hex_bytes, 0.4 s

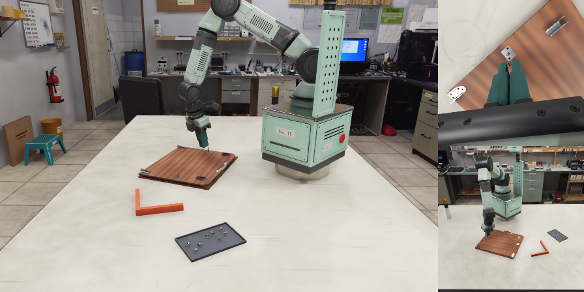R -58 429 1263, 21 96 18, 63 0 -77, 6. Camera 487, 0 33 94, 100 -1 0

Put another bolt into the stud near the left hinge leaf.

7F87F687E800800800EC5
